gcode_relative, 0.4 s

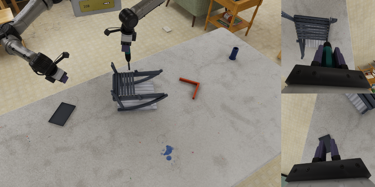R 537 -258 260, -28 28 -92, 71 70 0, 16. L 457 90 321, -5 -15 -99, -97 26 1, 30. Base. Camera 1390 -57 1064, -62 15 -77, 26 97 -2

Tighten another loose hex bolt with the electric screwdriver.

T2 G91 G1 X-0.4 Y-0.7 Z-15.5 A0.0 B0.0 C0.0 S0.2
